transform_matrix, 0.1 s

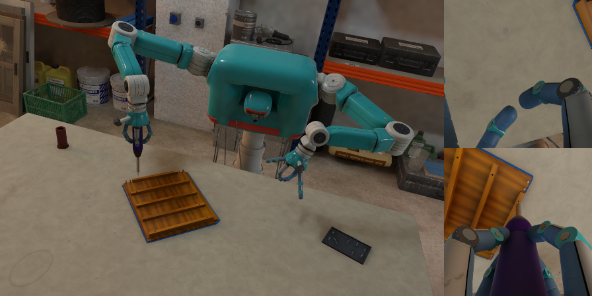R 418 -388 195, 1 1 -100, -94 -34 -1, 29, tips 0 -20 123, 21 0 122, 0 22 122, -21 0 122. L 385 148 136, 17 -36 -92, 69 -63 37, 8, tips 0 11 111, 96 0 109, 0 -11 111, -96 0 108. Base. Camera 1486 69 915, -84 -12 -53, -21 97 12
right matrix: 0.343 -0.939 0.005 0.418 -0.939 -0.343 0.008 -0.388 -0.006 -0.008 -1.000 0.195; gripper: 0.029; thumb: 0.000 -0.020 0.123; index: 0.021 0.000 0.122; middle: 0.000 0.022 0.122; ring: -0.021 0.000 0.122
left matrix: 0.708 0.685 0.169 0.385 0.691 -0.625 -0.362 0.148 -0.142 0.373 -0.917 0.136; gripper: 0.008; thumb: 0.000 0.011 0.111; index: 0.096 0.000 0.109; middle: 0.000 -0.011 0.111; ring: -0.096 0.000 0.108
base: 0.000 0.000 0.000

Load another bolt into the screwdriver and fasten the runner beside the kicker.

right matrix: 0.343 -0.939 0.004 0.418 -0.939 -0.343 0.008 -0.388 -0.006 -0.007 -1.000 0.195; gripper: 0.014; thumb: 0.001 0.004 0.108; index: -0.015 -0.006 0.097; middle: 0.005 -0.006 0.105; ring: 0.009 -0.007 0.103
left matrix: 0.389 0.911 0.140 0.401 0.890 -0.332 -0.312 0.180 -0.237 0.246 -0.940 0.136; gripper: 0.009; ring: -0.096 0.000 0.109
